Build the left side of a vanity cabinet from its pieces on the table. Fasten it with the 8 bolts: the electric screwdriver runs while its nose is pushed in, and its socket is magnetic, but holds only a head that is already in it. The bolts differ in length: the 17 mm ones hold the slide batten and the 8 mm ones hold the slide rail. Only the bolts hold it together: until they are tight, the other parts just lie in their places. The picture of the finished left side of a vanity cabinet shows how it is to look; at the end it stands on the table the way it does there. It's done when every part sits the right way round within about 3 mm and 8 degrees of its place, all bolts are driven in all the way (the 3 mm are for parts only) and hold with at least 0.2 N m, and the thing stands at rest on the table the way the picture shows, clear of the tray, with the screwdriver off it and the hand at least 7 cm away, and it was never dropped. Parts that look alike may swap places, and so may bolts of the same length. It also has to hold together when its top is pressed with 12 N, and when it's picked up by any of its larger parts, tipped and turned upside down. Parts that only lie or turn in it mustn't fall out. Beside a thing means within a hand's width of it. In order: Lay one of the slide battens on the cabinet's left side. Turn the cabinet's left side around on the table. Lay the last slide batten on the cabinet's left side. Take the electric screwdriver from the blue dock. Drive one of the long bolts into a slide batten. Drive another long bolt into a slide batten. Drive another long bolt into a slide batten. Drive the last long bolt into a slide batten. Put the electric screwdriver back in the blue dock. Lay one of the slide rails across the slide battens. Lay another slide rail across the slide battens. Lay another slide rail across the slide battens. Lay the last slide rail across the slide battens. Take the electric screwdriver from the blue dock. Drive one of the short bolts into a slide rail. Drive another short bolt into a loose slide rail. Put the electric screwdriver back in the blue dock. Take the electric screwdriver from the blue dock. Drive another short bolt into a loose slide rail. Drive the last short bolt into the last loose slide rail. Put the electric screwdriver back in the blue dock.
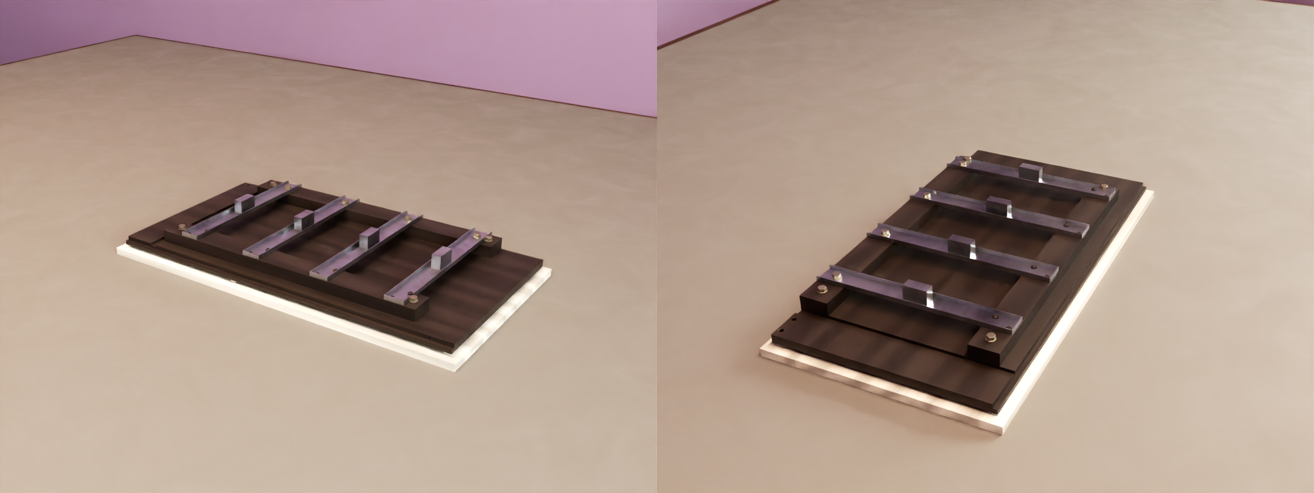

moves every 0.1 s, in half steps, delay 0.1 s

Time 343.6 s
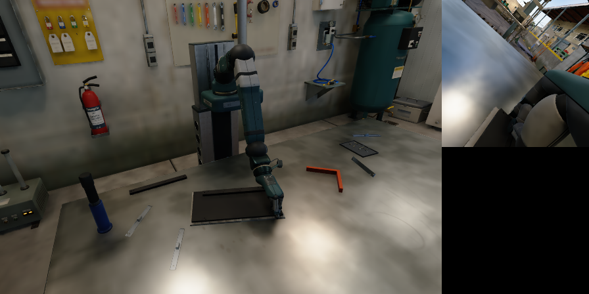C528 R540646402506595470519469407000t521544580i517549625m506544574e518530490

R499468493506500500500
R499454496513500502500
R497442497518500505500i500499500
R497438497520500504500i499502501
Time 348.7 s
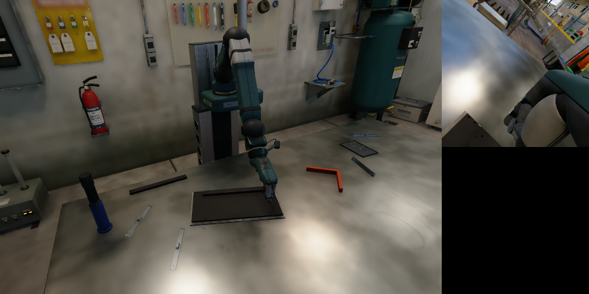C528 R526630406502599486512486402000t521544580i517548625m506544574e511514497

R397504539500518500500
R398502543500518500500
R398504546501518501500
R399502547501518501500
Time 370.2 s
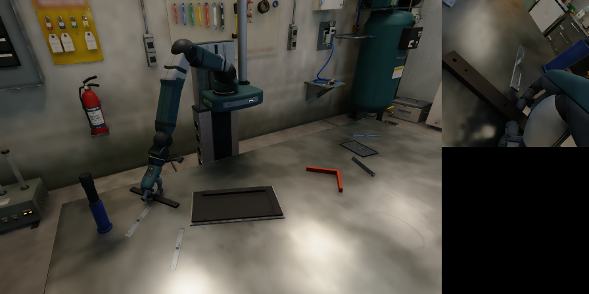C528 R427651435498600501452500412009t518531605i518565606m506545563e463524502

Rt500504499
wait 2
R500498503
R500478503
R499450501i501495499
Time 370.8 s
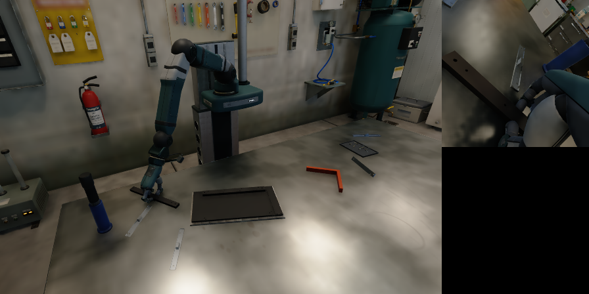C528 R427650435498600501452500412009t518531606i518564607m506545563e463522502

R500420500t501505498m500500499
R509412497500498500500
R534424490500492500500i501494498
R563450482500488500500
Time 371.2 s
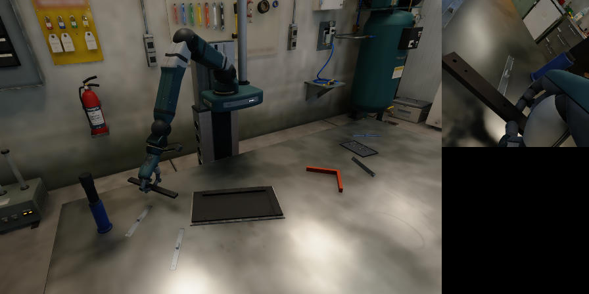C528 R430633434498600501454500411009t518531606i518564607m506545562e467510507

R583476477500484500500t500506498
R594494478500482500500
R598500479500480500500
R601498482500480500500
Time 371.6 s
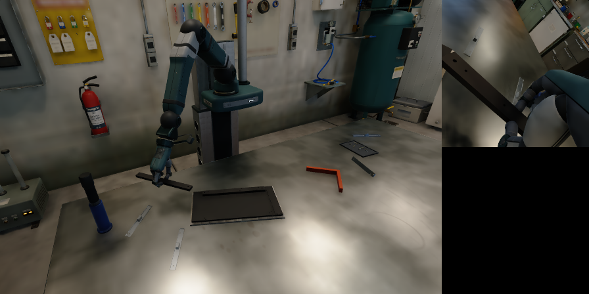C528 R446630430497600500463499407009t518531606i518564608m506545562e476507506

R604498488501480499500
R606498494501480499500
R608500498500480500500
R608500501500480500500
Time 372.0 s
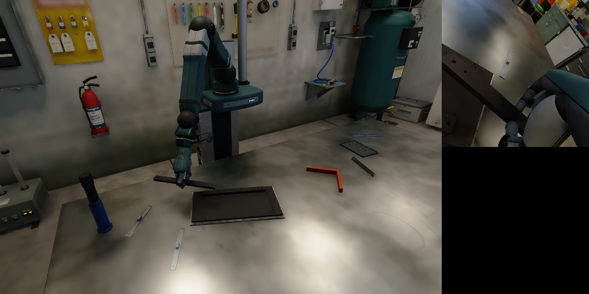C528 R467630428497600501477500403009t518531606i518564608m506545562e486504505

R605502504500480500500
R602502504500480500500
R597502505500482500500
R589500507501484499500
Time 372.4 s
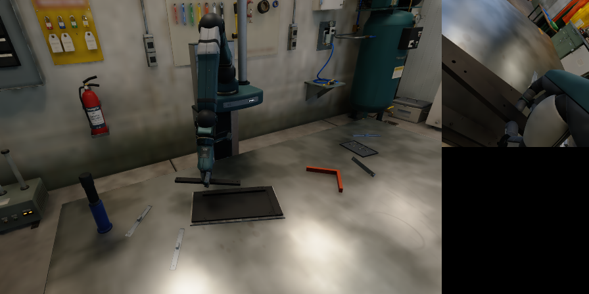C528 R487630429496600500492500400009t518531606i518564608m506545562e495503504

R570500508500486500500
R549500506500490500500
R525500504
hold
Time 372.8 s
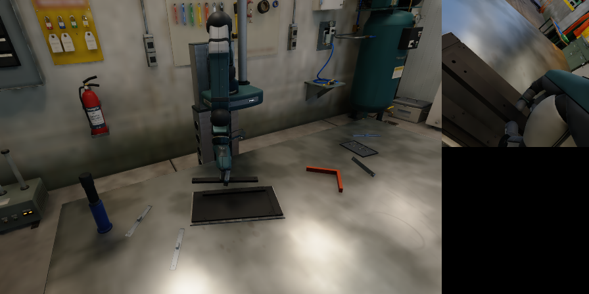C528 R500630430496600500501500400009t518531606i518564608m506545562e500502505

hold
hold
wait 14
Ri501494497
hold
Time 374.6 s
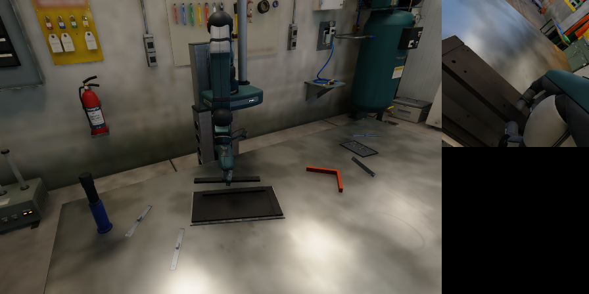C528 R500630430497600500501500400009t518531606i518564608m506545562e500502505

hold
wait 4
Rt501505498
hold
hold
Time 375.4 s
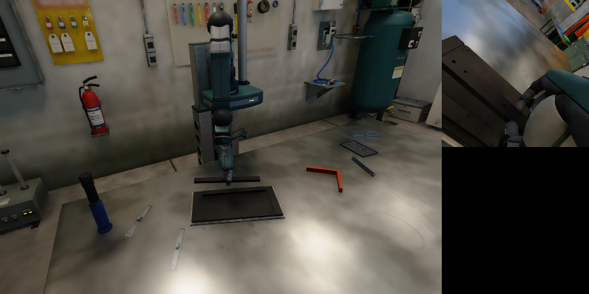C528 R500630430497600500501500400009t518531606i518563607m506545562e500502505

Rt500505498
hold
hold
hold
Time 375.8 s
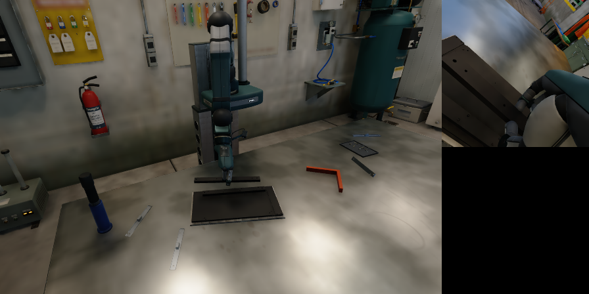C528 R500630430497600500501500400009t518531606i518563607m506545562e500502505

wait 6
R500500497
R506504483
R511510465499498499500
R519518441497496500500
R524524423497496500500
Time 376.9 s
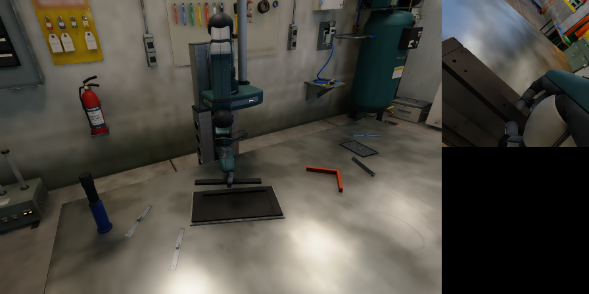C528 R502632423497600499502499400009t518531606i518563607m506545562e501506501

R526528413497496500500
R524530415497496500500
R521530429
R516530447497498500500
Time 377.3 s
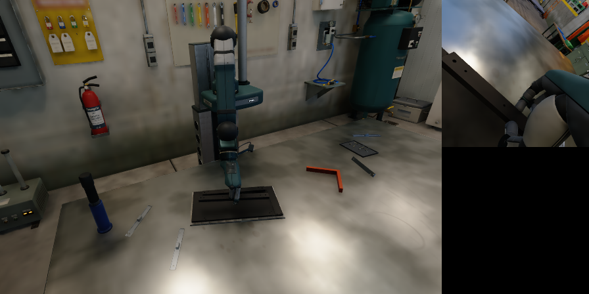C528 R507638408497600498505499400009t518531606i518563607m506545562e503519493

R511532471
R505532490
R501522499
hold
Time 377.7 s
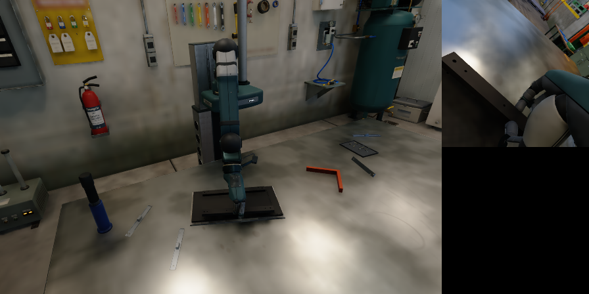C528 R509644402497600498505498400009t518531606i518563607m506545562e504526490

hold
R500500503
hold
hold
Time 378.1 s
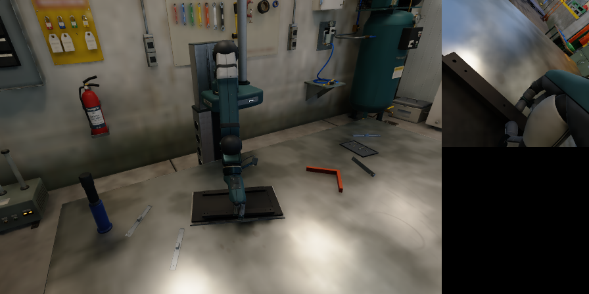C528 R509645403497600497505497400009t518531606i518563607m506545562e504526490

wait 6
Rt500505499
hold
hold
hold
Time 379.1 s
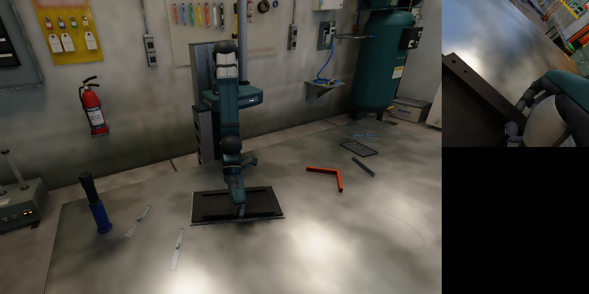C528 R509645403497600497505497400009t518531607i518563607m506545562e504526490

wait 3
R497500500
R496502501500498503500
hold
hold
R500502500
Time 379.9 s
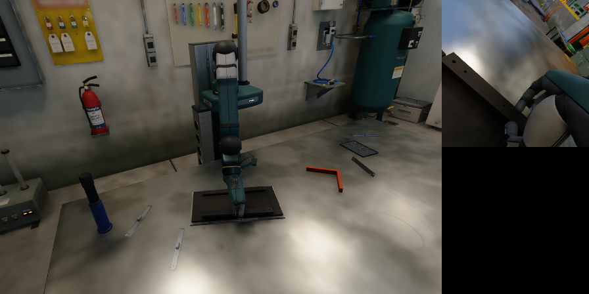C528 R508645403496600497506497400009t518531607i518563607m506545562e503526490

R499504499
R499504499
R499504501
R499504501
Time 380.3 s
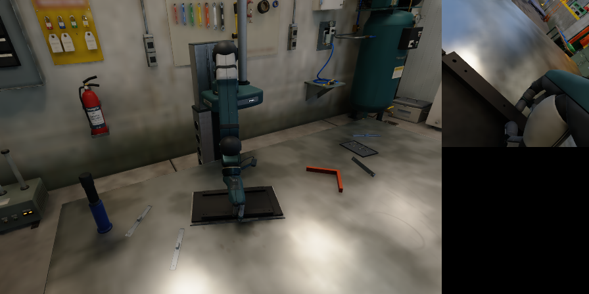C528 R508646403496600497506497400009t518531607i518563607m506545562e503527490

R500504500
hold
R500502500
hold
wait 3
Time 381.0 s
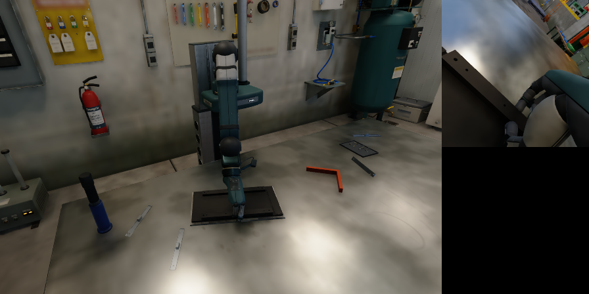C528 R508646403496600497506497400009t518531607i518563607m506545562e503527490

hold
Rt500506498
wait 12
R500498500
R500496500
R503496497503500500500
hold
hold
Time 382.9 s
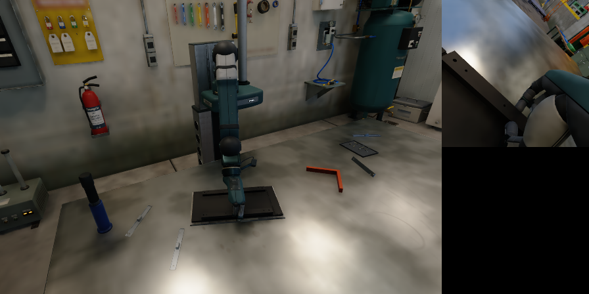C528 R508646403496600498506499400009t517531607i518563607m506545562e503527490

R501500499
hold
R501502501
hold
R500504500
